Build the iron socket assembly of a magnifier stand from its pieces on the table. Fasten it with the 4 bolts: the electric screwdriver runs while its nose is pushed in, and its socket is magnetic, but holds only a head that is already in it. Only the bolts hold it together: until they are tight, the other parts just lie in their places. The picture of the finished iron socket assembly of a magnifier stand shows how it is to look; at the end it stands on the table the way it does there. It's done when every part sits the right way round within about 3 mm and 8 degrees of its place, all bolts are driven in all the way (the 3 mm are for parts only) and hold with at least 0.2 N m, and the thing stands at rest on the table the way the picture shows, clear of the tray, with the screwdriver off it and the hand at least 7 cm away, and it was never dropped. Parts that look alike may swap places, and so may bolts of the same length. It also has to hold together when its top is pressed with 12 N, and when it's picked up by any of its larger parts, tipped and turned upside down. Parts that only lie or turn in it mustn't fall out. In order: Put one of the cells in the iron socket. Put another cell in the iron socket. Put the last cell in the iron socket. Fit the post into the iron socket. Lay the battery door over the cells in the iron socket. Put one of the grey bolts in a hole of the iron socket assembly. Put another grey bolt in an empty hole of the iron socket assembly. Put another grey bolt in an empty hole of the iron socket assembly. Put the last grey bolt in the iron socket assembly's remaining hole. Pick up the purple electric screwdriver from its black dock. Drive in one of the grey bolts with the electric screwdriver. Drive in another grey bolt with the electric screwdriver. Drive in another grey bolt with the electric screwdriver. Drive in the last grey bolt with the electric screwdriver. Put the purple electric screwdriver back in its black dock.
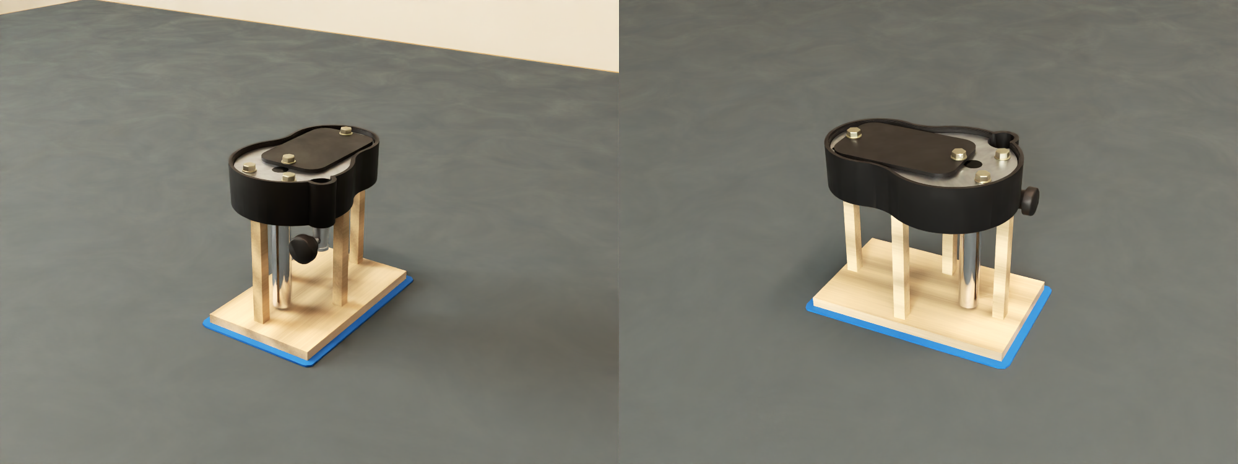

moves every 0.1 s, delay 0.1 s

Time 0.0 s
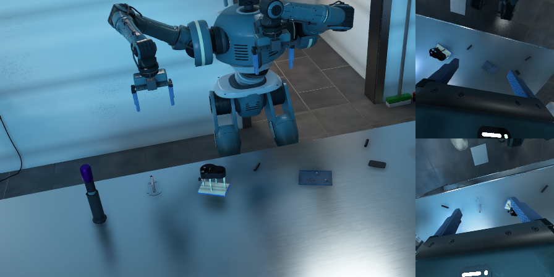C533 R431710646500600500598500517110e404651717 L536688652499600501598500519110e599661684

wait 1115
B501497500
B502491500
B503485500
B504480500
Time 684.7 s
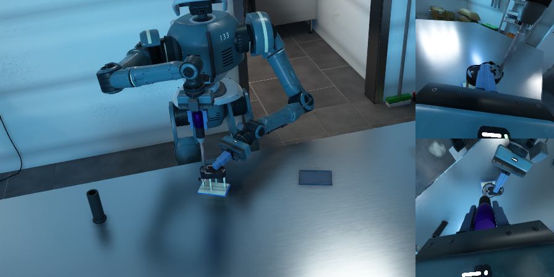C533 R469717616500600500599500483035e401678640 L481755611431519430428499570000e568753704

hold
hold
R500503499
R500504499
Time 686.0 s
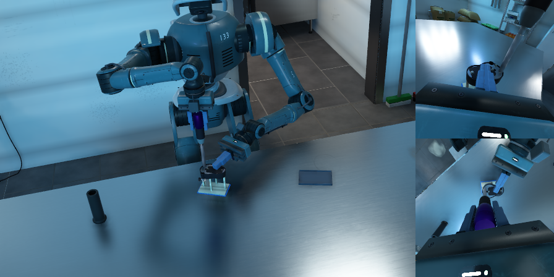C533 R469718616500600500599500483035e401678640 L481755611431519430428499570000e568753704

hold
hold
hold
R500504500
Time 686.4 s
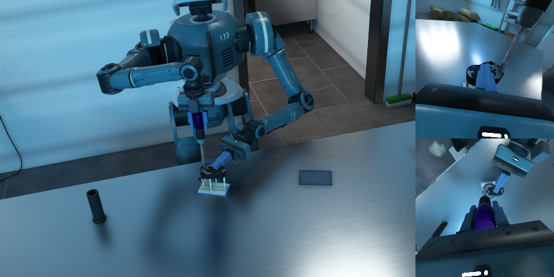C533 R469718616500600500599500483035e401678640 L481755611431519430428499570000e568753704

hold
R500504499
R500504499
hold
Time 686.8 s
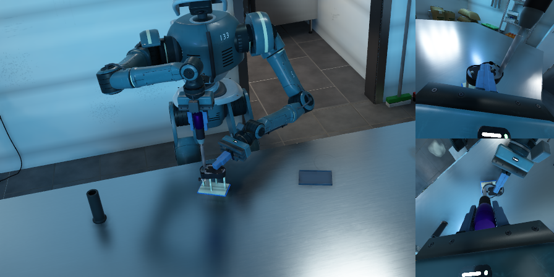C533 R469718616500600500599500483035e401678640 L481755611431519430428499570000e568753704

hold
R500504500
hold
hold
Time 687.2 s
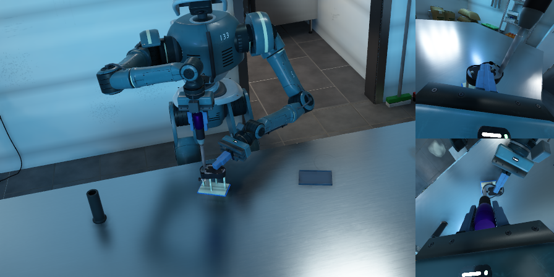C533 R469718616500600500599500483035e401678640 L481755611431519430428499570000e568753704

R500504499
hold
hold
R500504500
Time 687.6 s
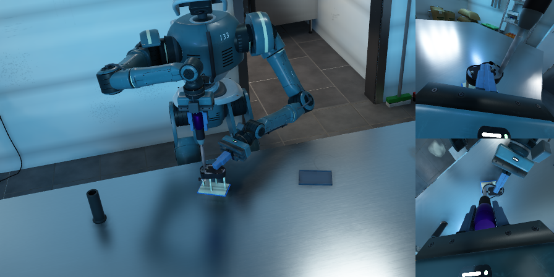C533 R469718616500600500599500483035e401679640 L481755611431519430428499570000e568753704

hold
hold
R500504499
hold
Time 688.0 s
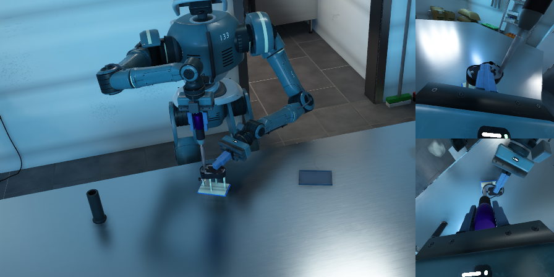C533 R469718616500600500599500483035e401679640 L481755611431519430428499570000e568753704

hold
R500504500
hold
hold
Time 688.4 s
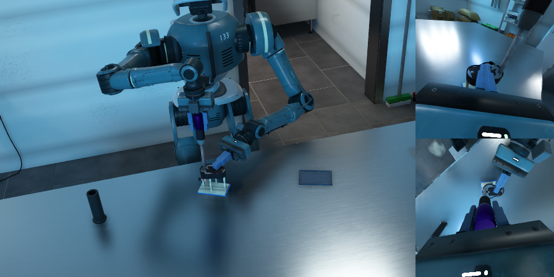C533 R469719616500600500599500484035e401679640 L481755611431519430428499570000e568753704

hold
R500504499
hold
hold
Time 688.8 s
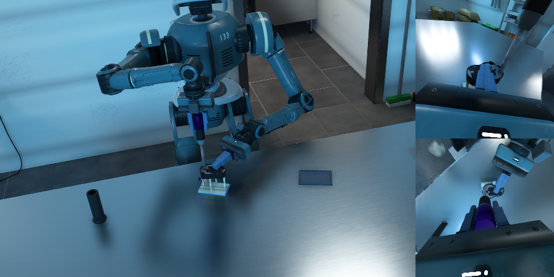C533 R469719616500600500599500483035e401679640 L481755611431519430428499570000e568753704

hold
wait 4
Re506535495
hold
hold
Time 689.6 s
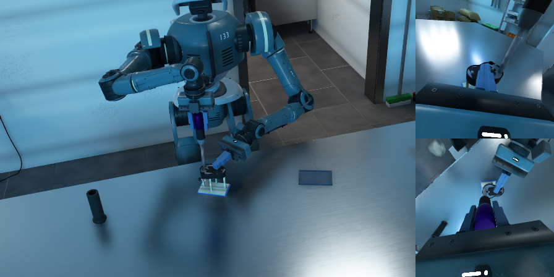C533 R469719616500600500599500483035e402684639 L481755611432519430428499570000e568753704

R500504500
hold
hold
hold
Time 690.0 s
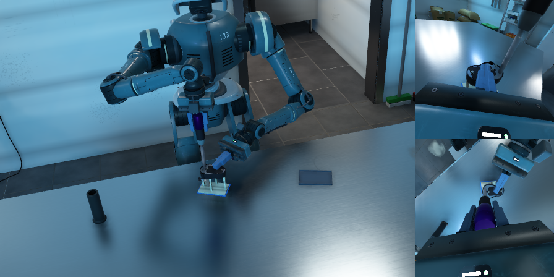C533 R469719616500600500599500483035e403687639 L481755611431519430428499570000e568753704

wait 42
R500502499
R500499499e498495501
R500493499e498488501
R500486497e499482502 Le500501500
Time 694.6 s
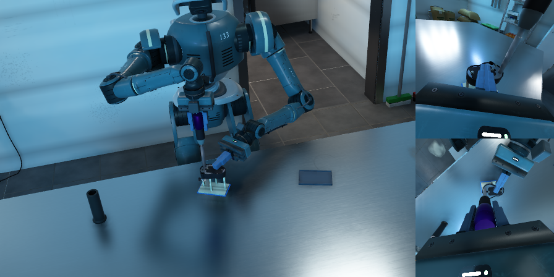C533 R469718616500600500599500483035e402686639 L481755611431519430428499570000e568753704

R498482493e499478502
R496492488e498483503 Le500502500
R495501486e497488503
R497506491
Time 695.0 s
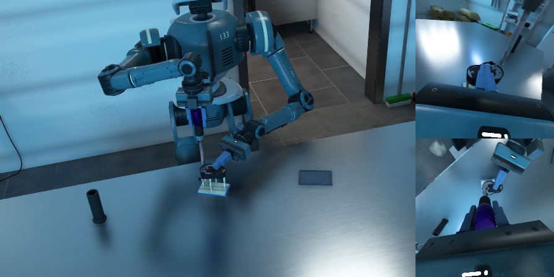C533 R468713613500600500599500483035e402678640 L481755611432519430428499570000e568753704

R499505496e498496501
hold
hold
hold
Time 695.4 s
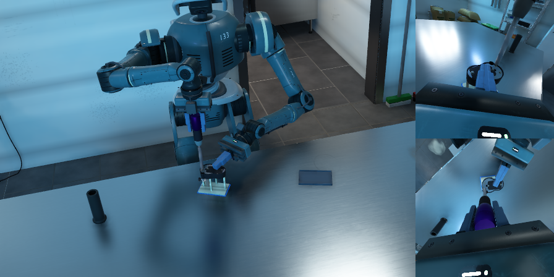C533 R467716611500600500599500483035e401677640 L481755611431519430428499570000e568753704

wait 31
R500501500
R500503500
R500504500
R500504500
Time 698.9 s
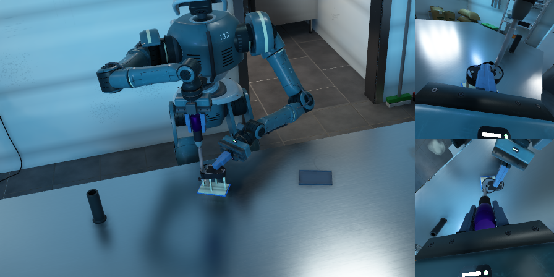C533 R467717611500600500599500483035e401677640 L481755611431519430428499570000e568753704

R500505500
hold
R500504500
hold
hold
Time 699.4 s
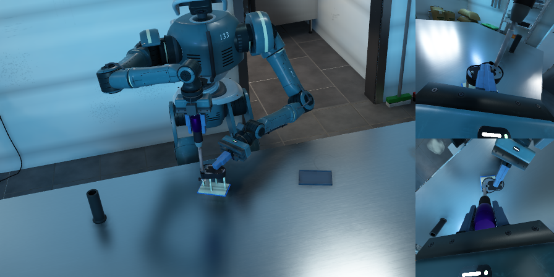C533 R467717611500600499599500483035e401678640 L481755611431519430428499570000e568753704

R500504500
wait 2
R500504500
hold
R500505500
hold
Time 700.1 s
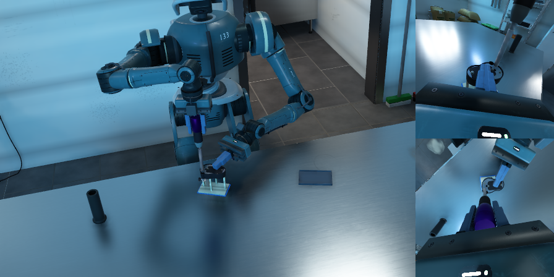C533 R467718611500600499599500483035e401678640 L481755611431519430428499570000e568753704

hold
hold
hold
hold
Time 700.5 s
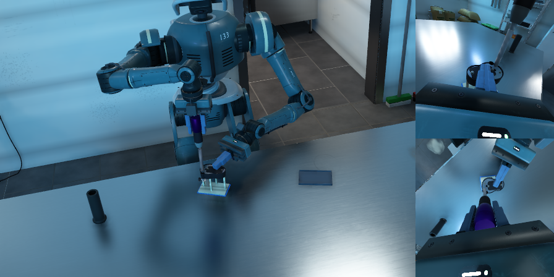C533 R467718611500600499599500483035e401678640 L481755611431519430428499570000e568753704

hold
hold
hold
R501505500
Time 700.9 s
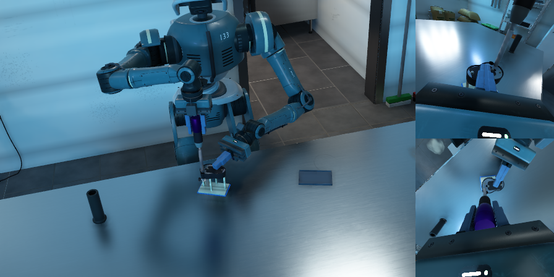C533 R467718611500600499599500483035e401678640 L481755611431519430428499570000e568753704

hold
hold
hold
hold
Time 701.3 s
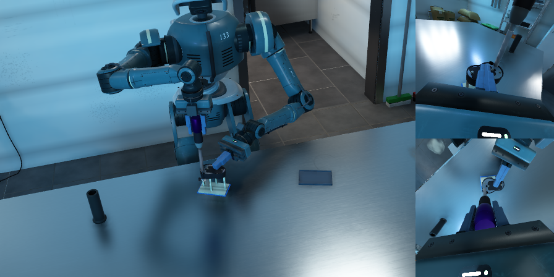C533 R467718611500600499599500483035e401678640 L481755611431519430428499570000e568753704

R500504500
hold
hold
hold
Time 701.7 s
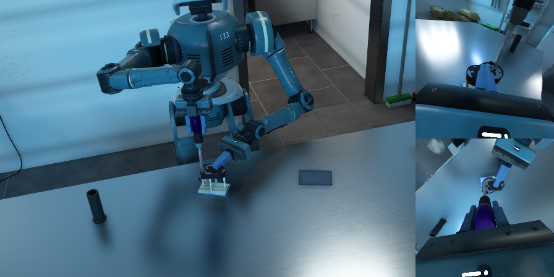C533 R467718611500600499599500483035e401678640 L481755611431519430428499570000e568753704

R500505500
hold
hold
hold
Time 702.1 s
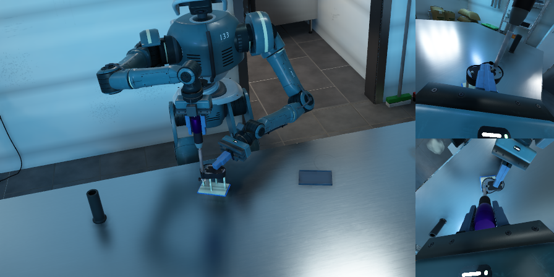C533 R467718611500600499599500483035e401678640 L481755611431519430428499570000e568753704

hold
hold
hold
hold
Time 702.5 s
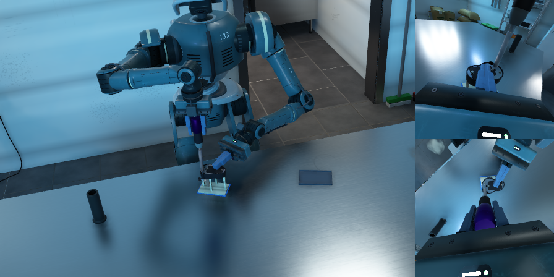C533 R467719611500600499599500483035e401678640 L481755611431519430428499570000e568753704

R500505500
hold
R500504500
hold
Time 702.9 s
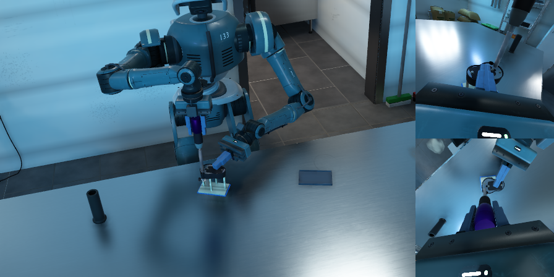C533 R467719611500600499599500484035e401678640 L481755611431519430428499570000e568753704

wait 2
R501505500
hold
R500504500
R500504500
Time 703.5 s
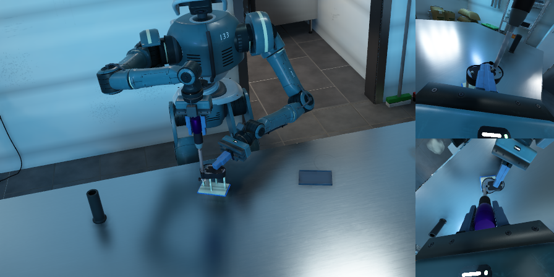C533 R467719611500600499599500483035e401678640 L481755611431519430428499570000e568753704

hold
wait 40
R500502500
R500497500
R500490501
